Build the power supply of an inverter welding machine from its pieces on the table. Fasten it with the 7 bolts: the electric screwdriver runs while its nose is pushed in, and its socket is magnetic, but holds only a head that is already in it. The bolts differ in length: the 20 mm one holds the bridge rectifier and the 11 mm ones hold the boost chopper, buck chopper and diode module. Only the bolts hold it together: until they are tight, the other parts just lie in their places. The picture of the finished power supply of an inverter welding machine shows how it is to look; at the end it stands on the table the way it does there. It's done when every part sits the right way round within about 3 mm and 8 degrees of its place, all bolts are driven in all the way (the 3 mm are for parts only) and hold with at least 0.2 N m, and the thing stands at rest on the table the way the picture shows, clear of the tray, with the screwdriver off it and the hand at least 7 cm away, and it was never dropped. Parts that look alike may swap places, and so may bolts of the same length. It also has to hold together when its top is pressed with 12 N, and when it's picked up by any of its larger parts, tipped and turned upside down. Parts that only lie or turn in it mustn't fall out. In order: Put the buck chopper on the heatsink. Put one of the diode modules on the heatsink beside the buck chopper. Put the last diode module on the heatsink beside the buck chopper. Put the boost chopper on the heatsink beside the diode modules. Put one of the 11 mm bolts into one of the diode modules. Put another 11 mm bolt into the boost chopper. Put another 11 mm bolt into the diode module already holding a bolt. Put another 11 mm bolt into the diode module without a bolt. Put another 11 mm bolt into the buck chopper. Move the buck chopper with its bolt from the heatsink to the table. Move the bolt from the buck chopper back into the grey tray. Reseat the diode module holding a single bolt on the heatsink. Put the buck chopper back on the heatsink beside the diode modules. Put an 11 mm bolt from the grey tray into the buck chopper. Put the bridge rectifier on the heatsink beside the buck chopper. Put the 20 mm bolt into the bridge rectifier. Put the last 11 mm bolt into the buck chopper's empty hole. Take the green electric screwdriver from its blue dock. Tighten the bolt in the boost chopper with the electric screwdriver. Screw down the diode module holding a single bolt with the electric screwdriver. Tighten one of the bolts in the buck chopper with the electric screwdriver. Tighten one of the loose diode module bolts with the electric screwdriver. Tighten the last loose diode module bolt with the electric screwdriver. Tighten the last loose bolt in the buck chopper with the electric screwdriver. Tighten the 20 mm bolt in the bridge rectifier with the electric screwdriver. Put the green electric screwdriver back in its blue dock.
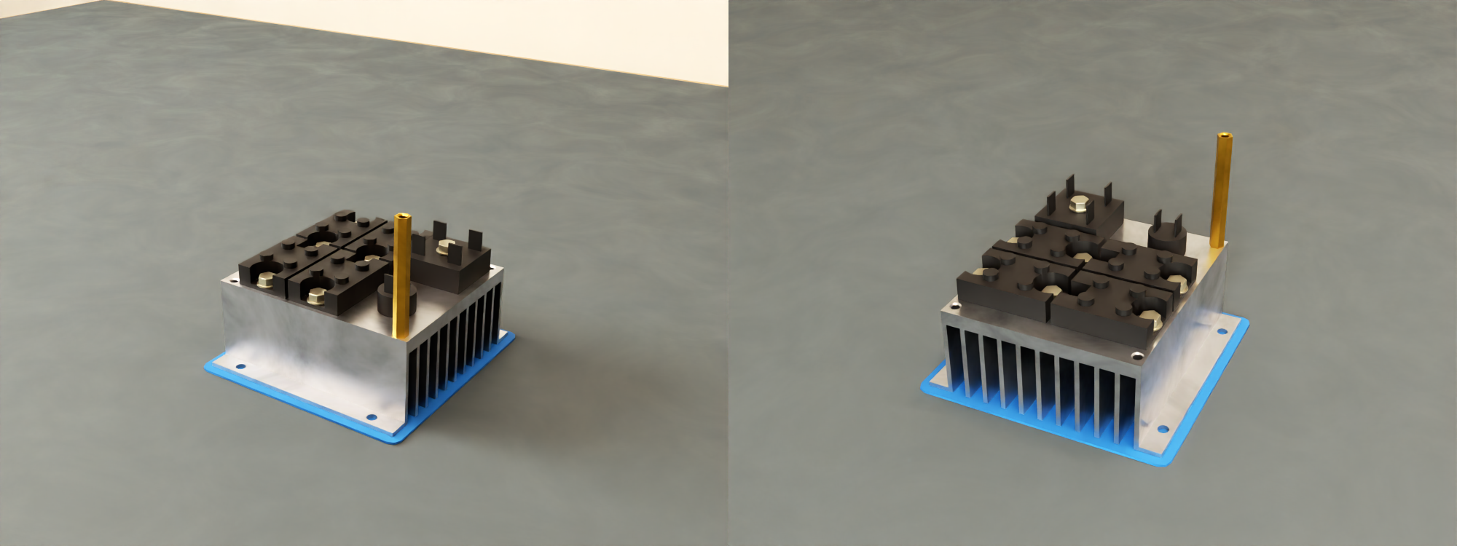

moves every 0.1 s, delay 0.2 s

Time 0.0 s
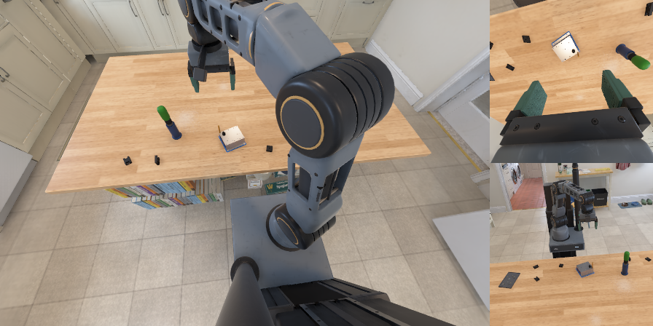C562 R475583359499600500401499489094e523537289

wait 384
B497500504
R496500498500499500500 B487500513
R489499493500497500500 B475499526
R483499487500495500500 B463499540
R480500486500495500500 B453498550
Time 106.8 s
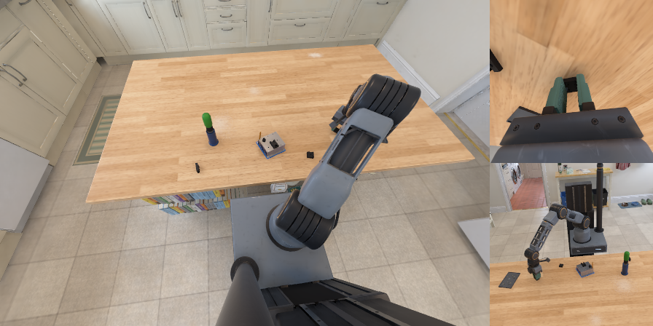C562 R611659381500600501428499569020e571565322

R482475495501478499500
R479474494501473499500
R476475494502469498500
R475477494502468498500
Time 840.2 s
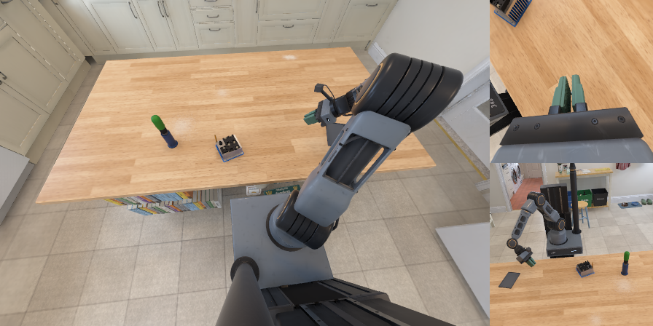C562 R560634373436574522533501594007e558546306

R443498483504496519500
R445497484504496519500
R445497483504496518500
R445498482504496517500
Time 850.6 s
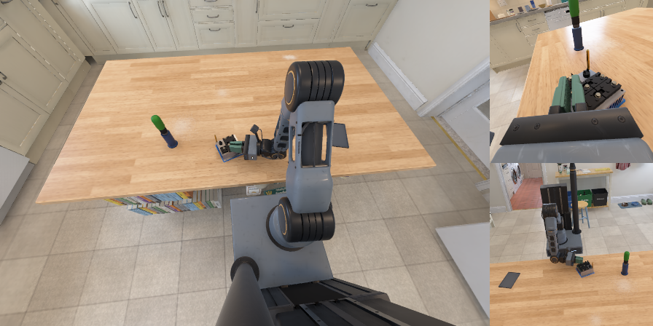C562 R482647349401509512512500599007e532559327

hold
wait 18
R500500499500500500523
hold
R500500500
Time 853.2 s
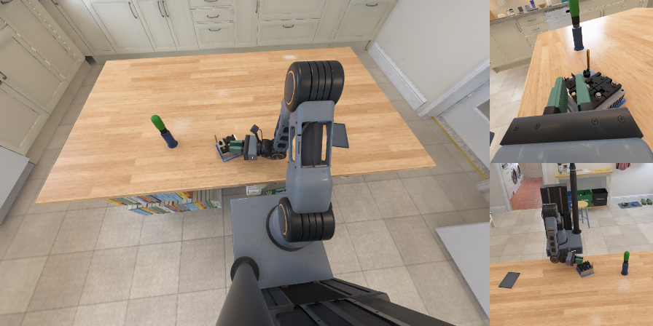C562 R482647348401509512512500599022e532559328

hold
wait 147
R500499500
R500496500
R499492500500499500500
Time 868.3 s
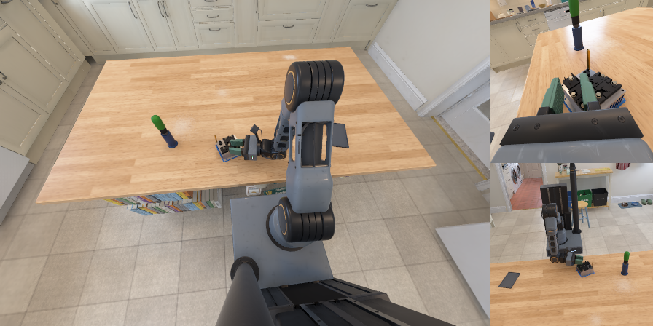C562 R482647348401509512512500599030e532559327

R497485500499497500500
R494478500498493499532
R490471499497489497500
R486464499496485495500
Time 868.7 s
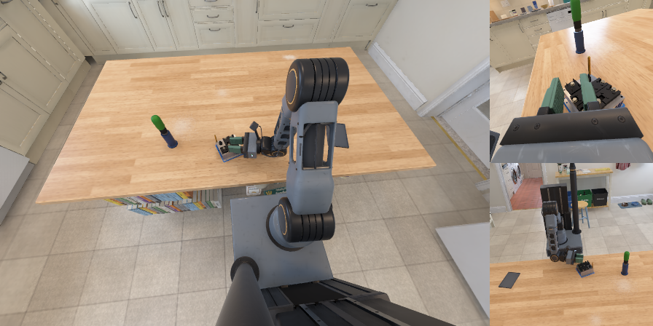C562 R481642348401509508509501600030e532556325

R482459501495481491500
R480457502496480486500
R479457502497482482500
R478460503498485480500
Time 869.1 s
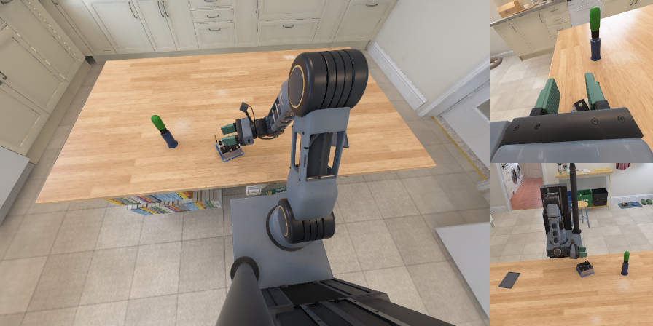C562 R475626349403520484485507599050e530547313

R475464505499488477500
R471471506500491476500
R468480506501494475500
R463489508502497474500
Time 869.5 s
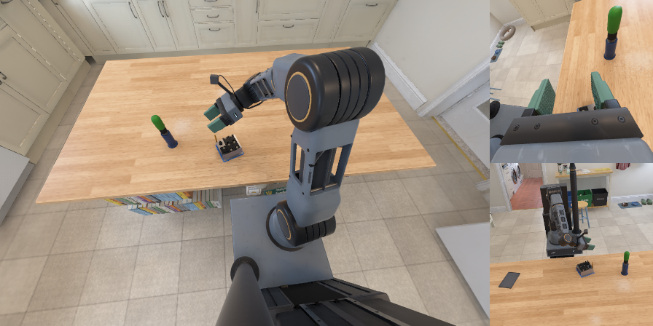C562 R464610350420547464468517593062e527540301

R458496510503501474500
R455500511504505475500
R452502511506508478500
R451504512508512480500
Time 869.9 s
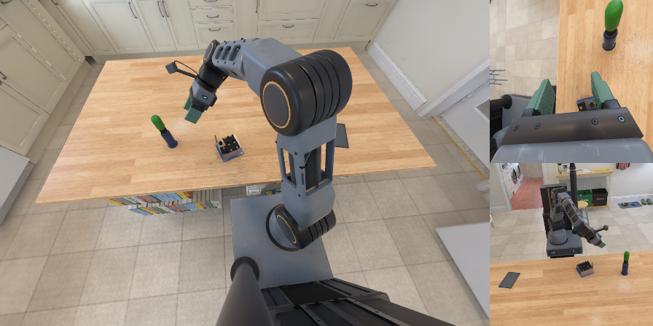C562 R448606353445575464474526593062e518542301

R451506513510515482500
R453509514512517485500
R456512513512517488500
R461514511511517492500
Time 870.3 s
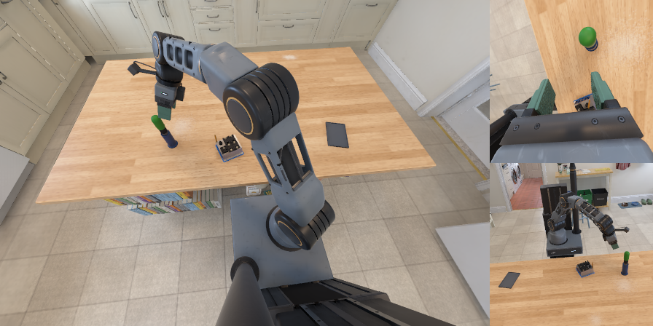C562 R427607359464592482498518598062e504550306

R470514510509514495500
R480512507507510498500
R489509505504506499500
R495506502
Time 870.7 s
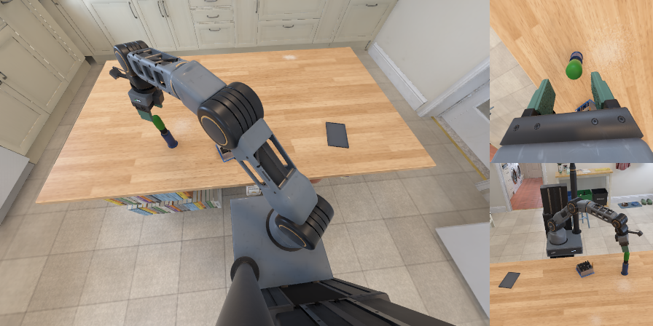C562 R412612363474596503521503598062e491560308

R499503501500501500500
hold
hold
R500500500
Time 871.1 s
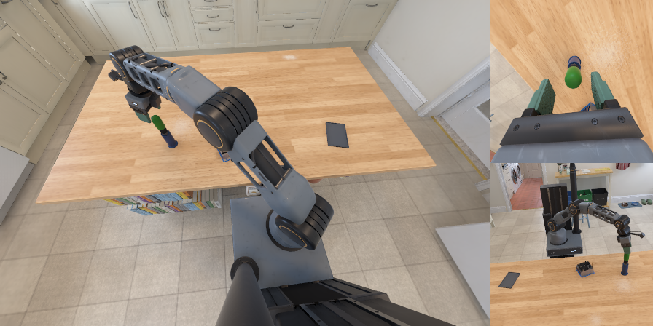C562 R410615364474596506525500597062e488562308

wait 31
R500501500
R500504500
R500510501
R500515501500500500482
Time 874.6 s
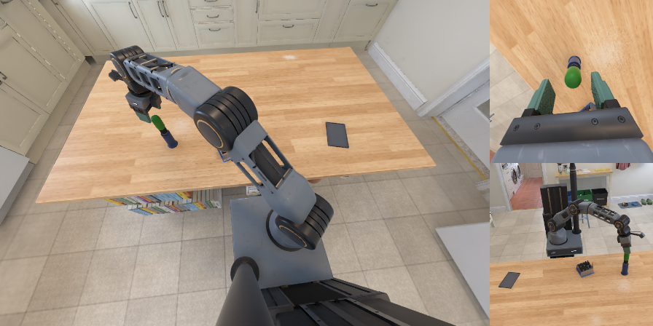C562 R410615364474596506525501597062e488562308

R500518501
R500520500
R500521500
R500522500
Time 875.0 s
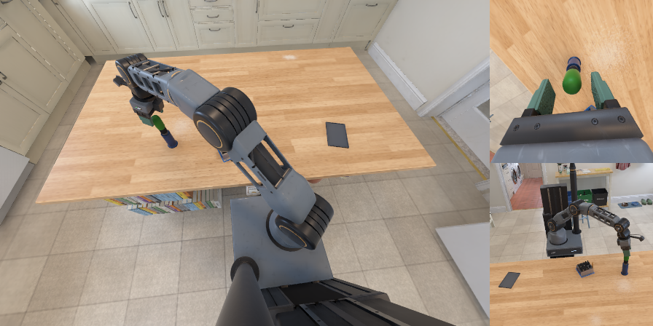C562 R410621364474597506525501597059e488563308

R499518500
R499514500
R499509500
R500505500
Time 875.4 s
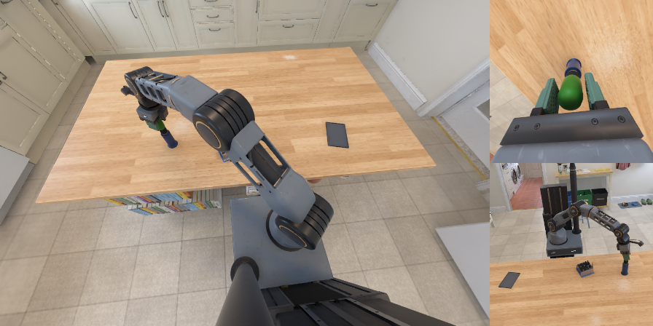C562 R409629364475597506525501597044e487565309

R500502500
hold
R501500500500500500460
R501500500500500500460
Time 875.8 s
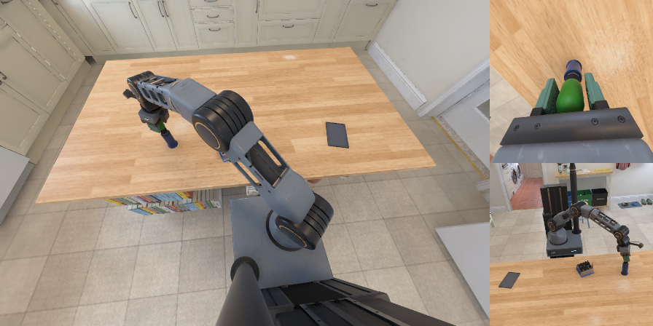C562 R409632364474596506525501597044e486566310

R500500500500500500460
R500500500500500500462
hold
hold
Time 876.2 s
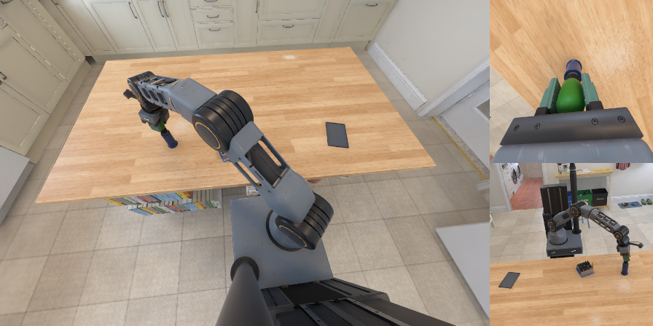C562 R409632364475597506525501597034e486566310

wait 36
R500499500
R500496500
R500491500
R500483500
R501477500
R500473500
R500472499
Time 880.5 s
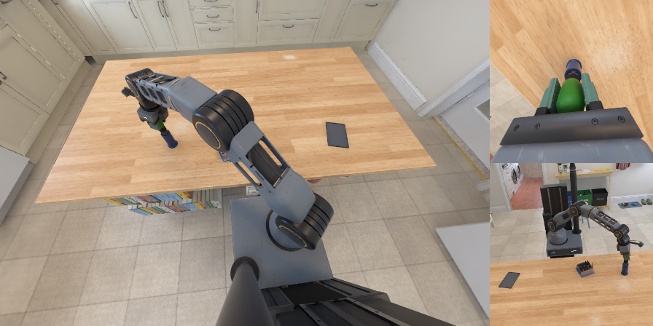C562 R409629364475597506525501597034e487565309

R500471499
R501470500
R503471500500499500500
R507473500501496499500
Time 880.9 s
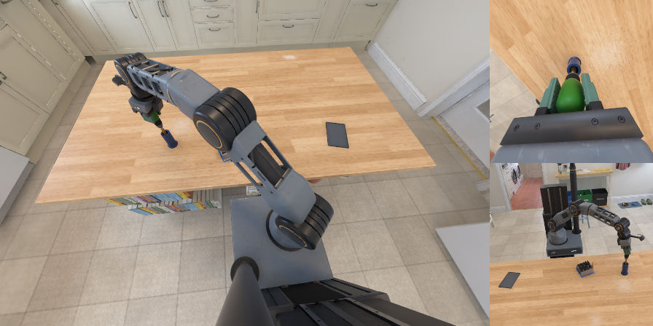C562 R409617364474597506525501597034e488563308

R516476499501490498500
R526478498501484497500
R539482497501477496500
R547487496501472495500
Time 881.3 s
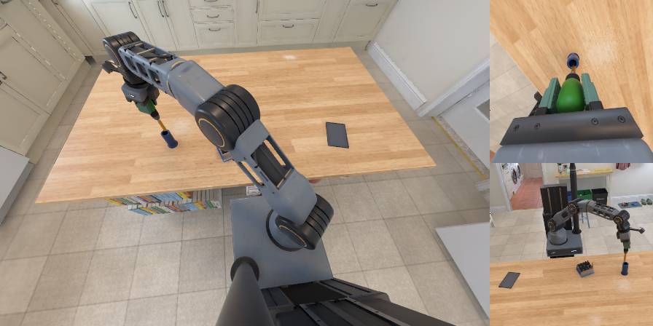C562 R413606364475597505518499598034e490560307

R551492494500471495500
R552496493500470496500
R552497492499470497500
R552497492499470498500
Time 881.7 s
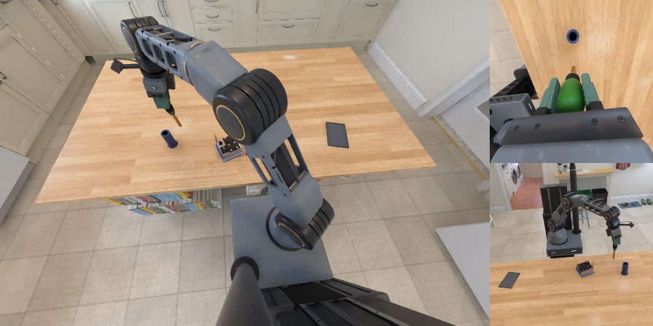C562 R431600362481598498480498598034e501550304

R552499494498471499500
R552502494497472500500
R551507495497473501500
R548511495496474502500
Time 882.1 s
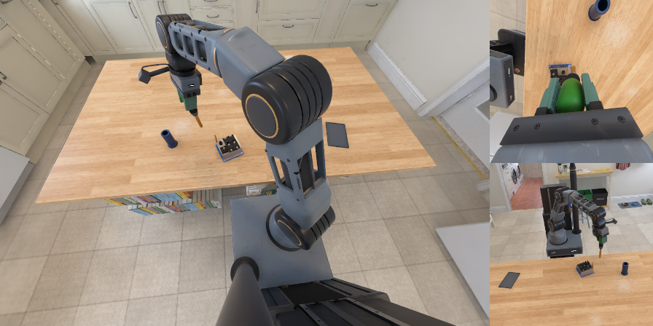C562 R453600359485598490440499580034e513542298

R542515495495477502500
R534518496495481502500
R522519498497488502500
R512518499499493501500
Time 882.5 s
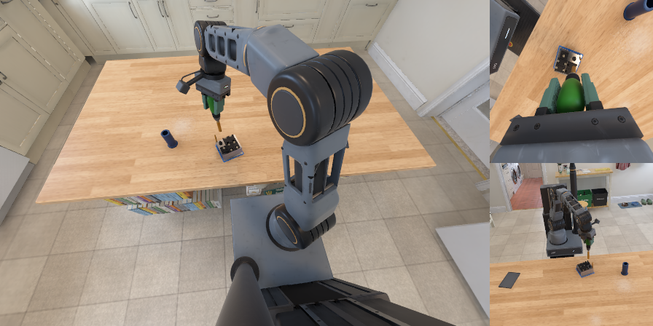C562 R473604357487597480415500553034e521539295

R504514500
R501509501
hold
R500500500
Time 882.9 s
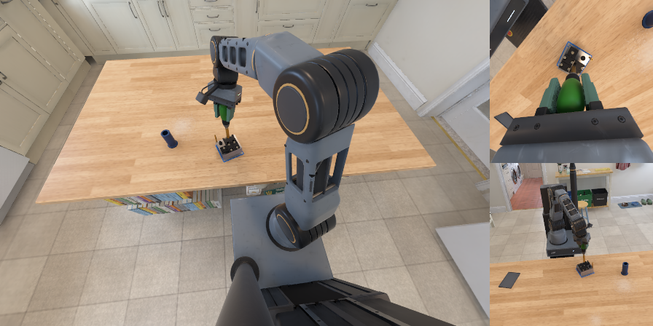C562 R479612356488596476409499541034e522539296

hold
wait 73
R501500501
R501503505
R501506510
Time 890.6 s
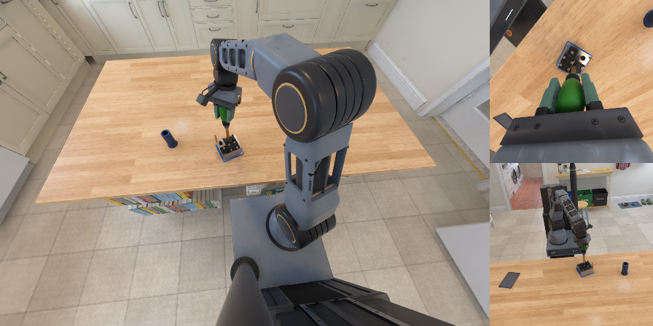C562 R479613356489596476409500542034e522539296

R502508514
R504509516
R504510515
R503509513
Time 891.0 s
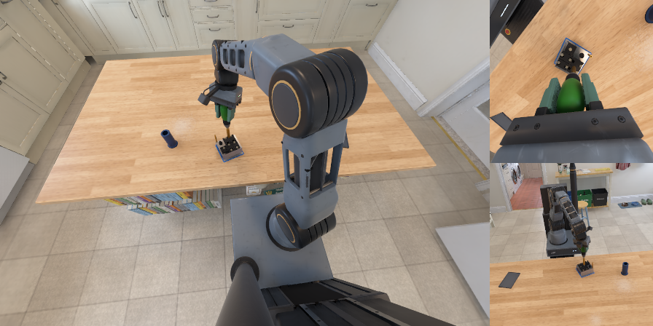C562 R480615360489596476409500542034e521541300

R502506508
R501504505
R500504502
R500503500
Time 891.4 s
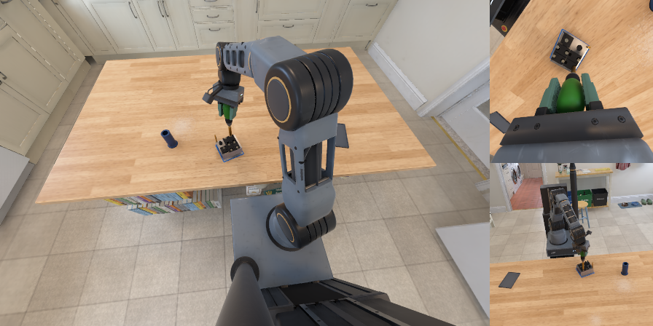C562 R481619365489596476409500542034e520543304

R500502499
R500502500
hold
R500501500
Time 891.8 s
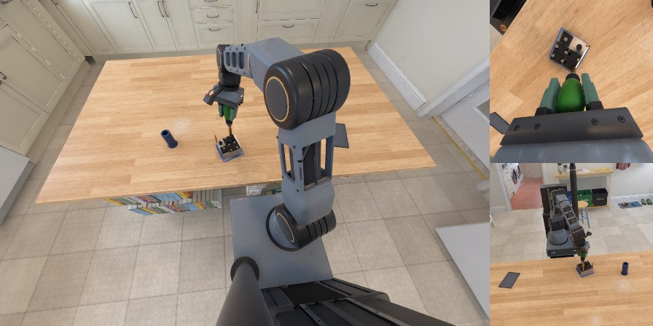C562 R481621366489596476409500542034e520544305

hold
hold
hold
hold
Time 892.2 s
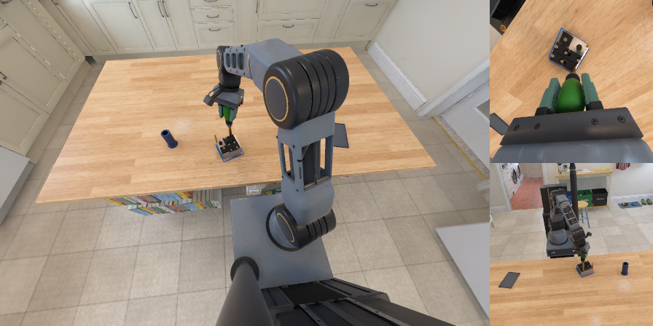C562 R481622366488596476409500542034e519544306

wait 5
R500500500
R500502500
R501504500
R501505501
R500505501
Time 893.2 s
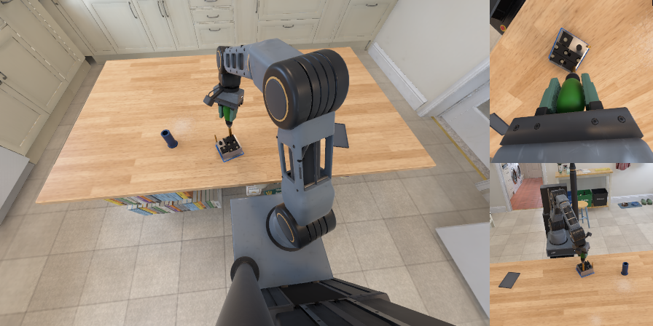C562 R481622366488596476409500542034e519544306

hold
hold
R500504500
hold
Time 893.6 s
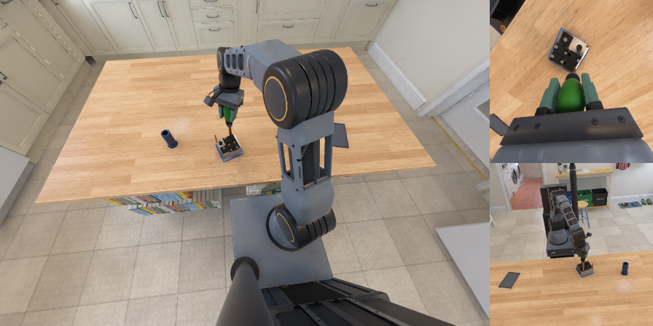C562 R481623366488596476409500542034e519544306

hold
R501504501
hold
hold
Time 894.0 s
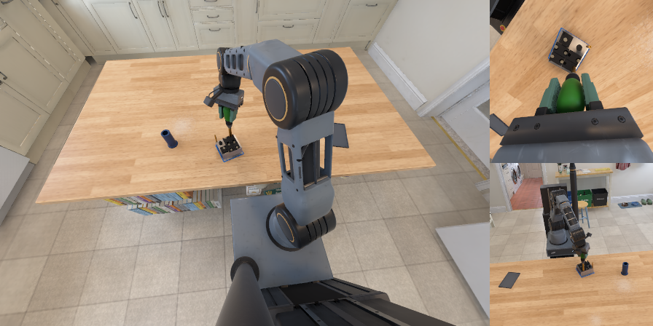C562 R481623366488596476409500542034e519544306

R500504500
hold
R500504500
R500504501
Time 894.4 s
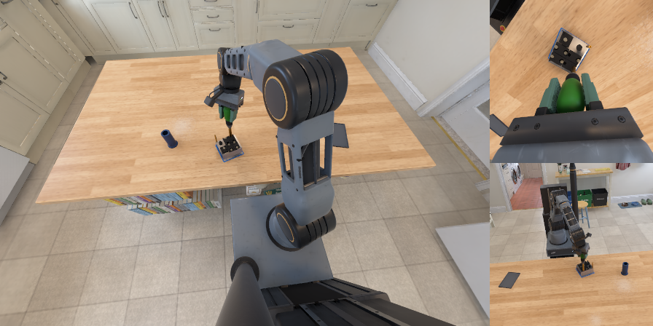C562 R481623366488596476409499542034e519544306

R500505501
hold
hold
hold
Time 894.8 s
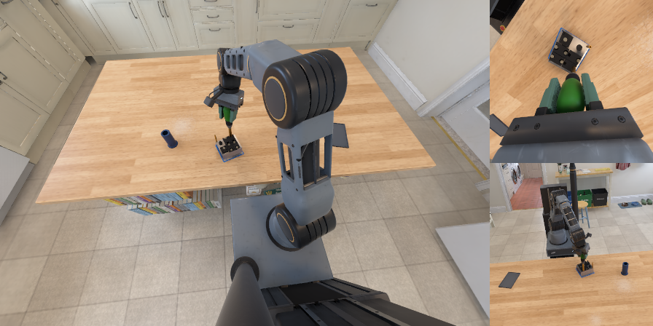C562 R481623366488596475409500542034e519545307

hold
hold
R500505500
hold
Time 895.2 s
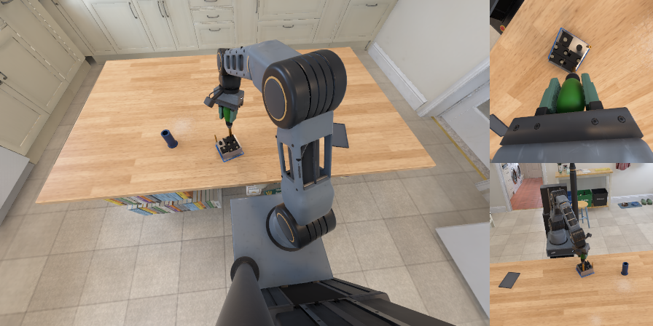C562 R481623366488596475409500542034e519545307

hold
hold
hold
hold
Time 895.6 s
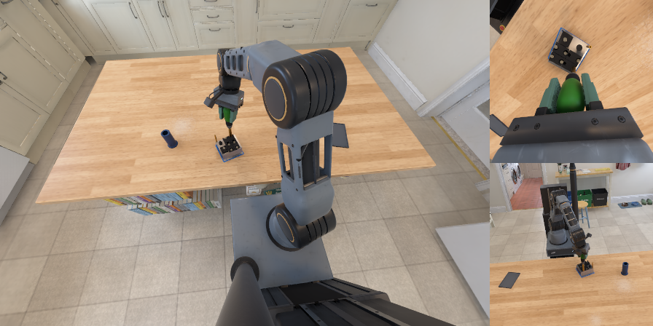C562 R481624366488596476409500542034e519545307

R501505501
hold
hold
hold
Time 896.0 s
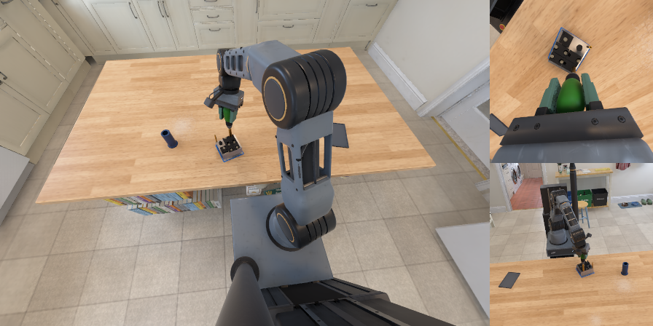C562 R481624366489596476409500541034e519545307

hold
hold
R500505500
hold
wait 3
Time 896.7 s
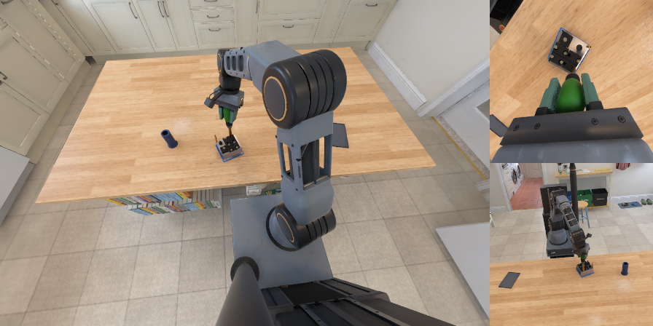C562 R481624366488596476409499542034e519545307

hold
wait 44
R500501501
R500497501
R501493500
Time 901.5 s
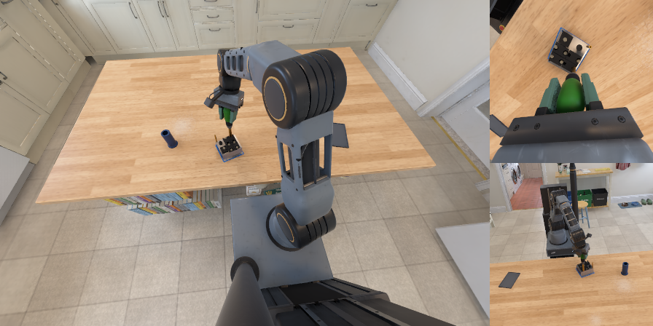C562 R481624366488596476409499542034e519545307

R500490500
R497487498
R493491496
R489496495
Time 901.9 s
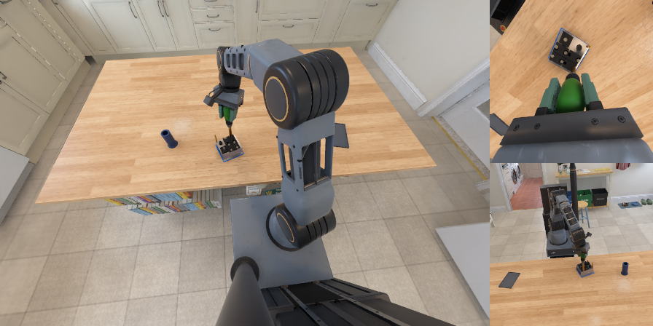C562 R481621366488596476409499542034e520544305

R487498494
R489500494
R493502496
R497503499
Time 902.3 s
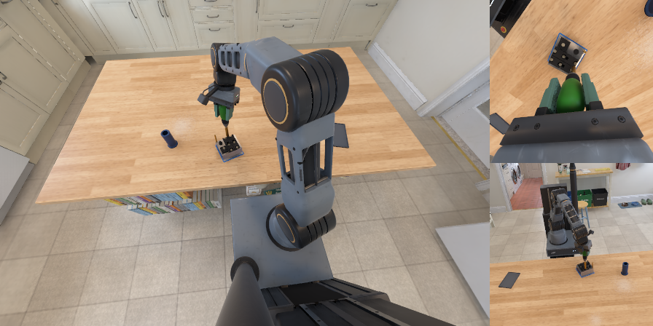C562 R477619364489596476409500542034e518544304

R499503500
R500503500
R501503500
R501502501
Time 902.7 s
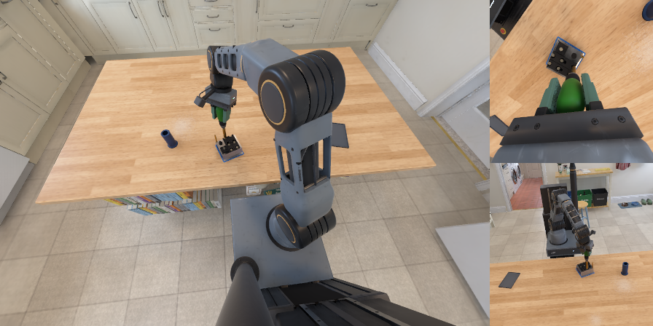C562 R475620363489596476409500542034e518544304

hold
R500501500
hold
hold
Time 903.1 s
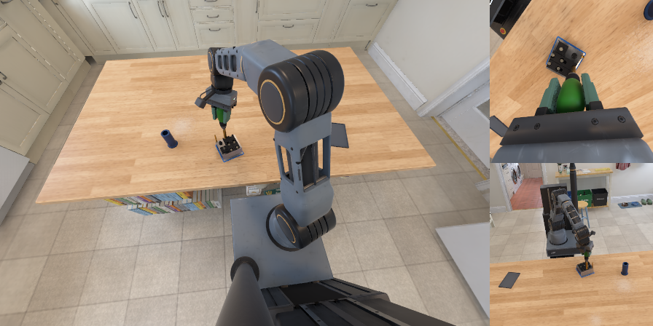C562 R475621363489596476409500542034e517544305

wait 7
R499500500
hold
hold
hold
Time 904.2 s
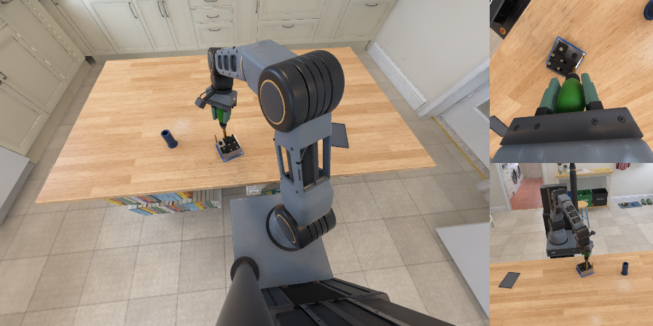C562 R475621363489596476409500542034e517544305

R500501500
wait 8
R500500499
hold
hold
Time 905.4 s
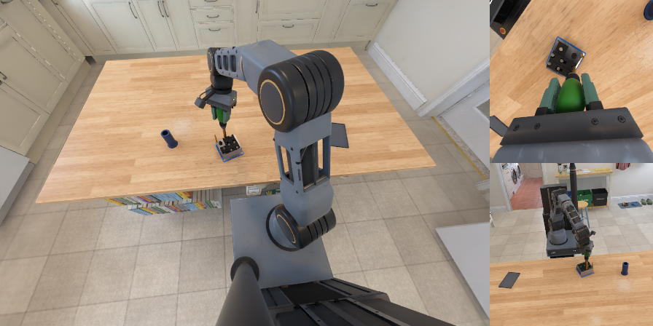C562 R475621363489596476409500542034e517544305

R500501500
hold
hold
hold
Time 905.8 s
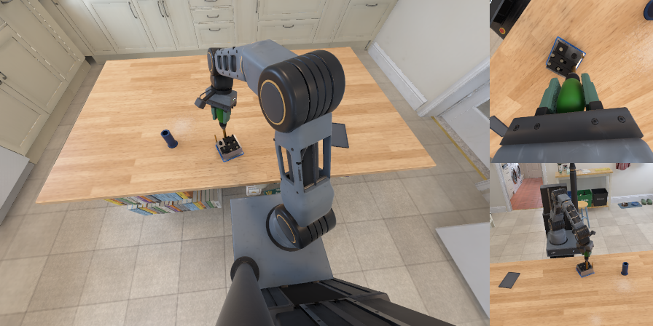C562 R475621363489597477409500542034e518544304

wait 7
R500500500
R500500499
hold
hold
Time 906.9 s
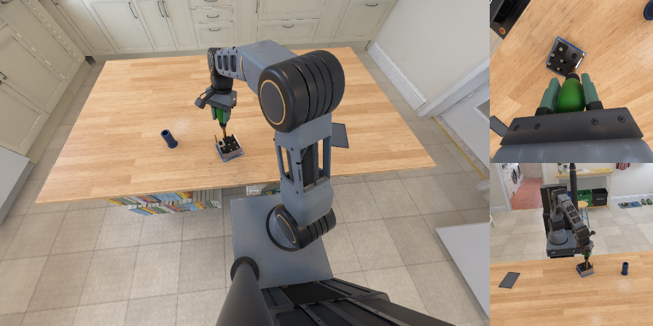C562 R475621363489597476409500542034e518544304

R500501500
hold
hold
hold
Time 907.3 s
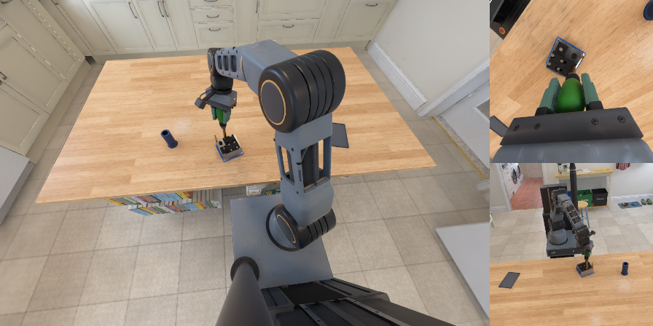C562 R475621363489597477409499542034e518544304

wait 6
R500502500
R500503500
R500504500
hold
hold
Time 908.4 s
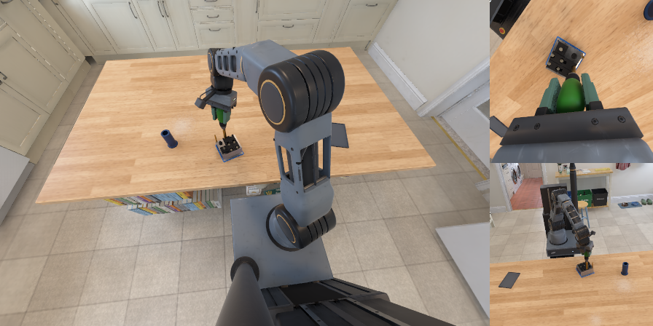C562 R475622363489597477409499542034e517544304

R500503499
R500504499
R500503500
hold
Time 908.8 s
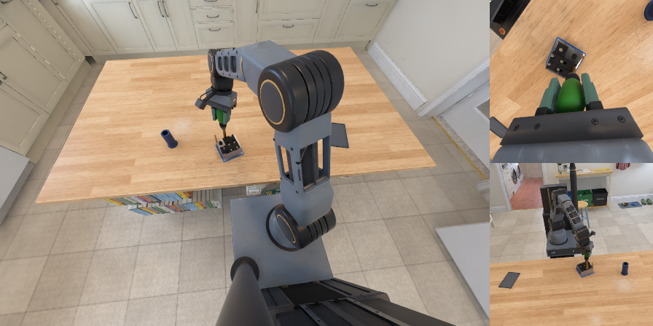C562 R475622363488596476409499542034e517544305

R500503500
R500504500
hold
hold
